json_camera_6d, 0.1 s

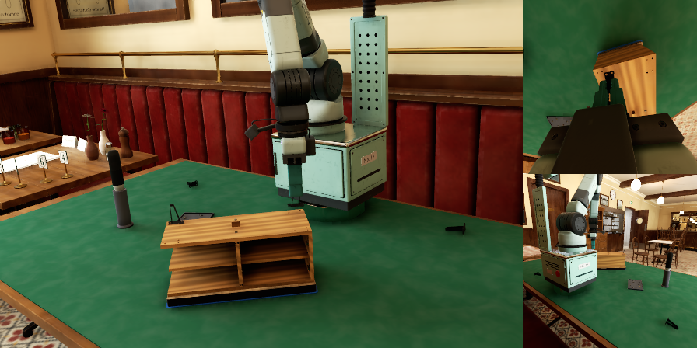R 75 34 1141, 7 95 31, -2 31 -95, 8. Camera 573, -8 -95 -30
{"arm": {"position": [0.075, 0.034, 1.141], "rotation": [0.997, -0.061, -0.043, -0.022, 0.308, -0.951], "gripper": 0.008}}

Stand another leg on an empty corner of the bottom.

{"arm": {"position": [0.072, 0.035, 1.142], "rotation": [0.995, -0.092, 0.031, 0.057, 0.295, -0.954], "gripper": 0.005}}
